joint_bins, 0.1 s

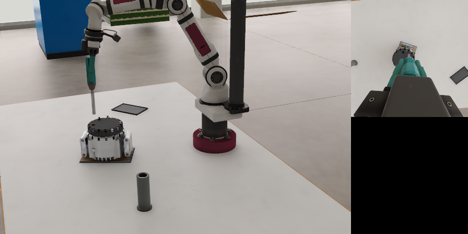R joints 15 22 77 -24 86 -29, 446 -111 1066, 16 -2 -99, -18 -98 -1, 31. Camera 748 1583 1561, -32 -87 -36, -93 36 -2

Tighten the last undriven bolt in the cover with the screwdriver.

132 121 139 131 123 124 0
